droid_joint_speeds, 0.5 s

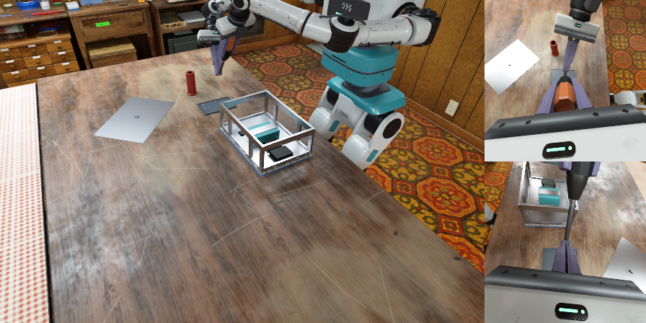R joints 79 61 -84 84 -59 61 -70, 548 -235 920, 19 65 -74, 98 -17 10, 2. L joints 93 -1 -73 52 -78 79 -26, 551 -144 1041, -1 -54 -84, -98 -15 10, 34. Torso joints 339. Base. Camera 1041 936 1522, -35 -68 -65, -89 46 0

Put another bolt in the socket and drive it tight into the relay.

[0.00, 0.00, 0.00, 0.00, 0.00, 0.00, 0.00, 0.87, 0.00, 0.00, 0.00, 0.00, 0.00, 0.00, 0.00, 0.81, 0.000, 0.000, 0.000, 0.000]
